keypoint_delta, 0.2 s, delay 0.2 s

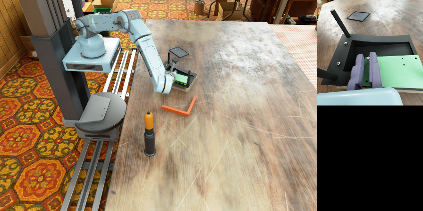R 83 680 968, 33 29 90, 94 -2 -34, 12. Base. Camera 1508, 0 69 72, 100 0 0

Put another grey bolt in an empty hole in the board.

R505459504489505502498505501
